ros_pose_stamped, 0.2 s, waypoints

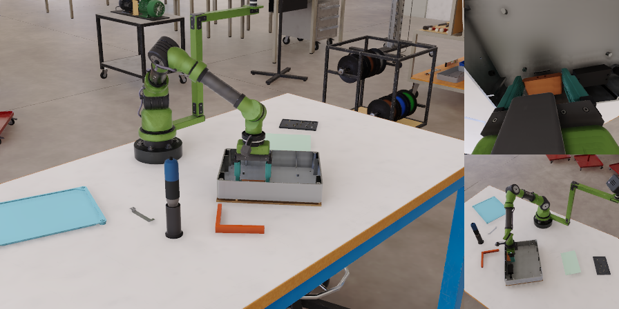R 445 11 49, 0 0 -100, 77 64 0, 80. Camera 1523 -1155 803, -65 65 -39, 71 71 0
pose: {position: {x: 0.4450, y: 0.0108, z: 0.0494}, orientation: {x: -0.425, y: -0.905, z: 0.000, w: 0.002}}
gripper: {position: 0.0795}

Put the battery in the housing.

pose: {position: {x: 0.4454, y: 0.0103, z: 0.0440}, orientation: {x: -0.426, y: -0.905, z: 0.000, w: 0.000}}
gripper: {position: 0.0735}
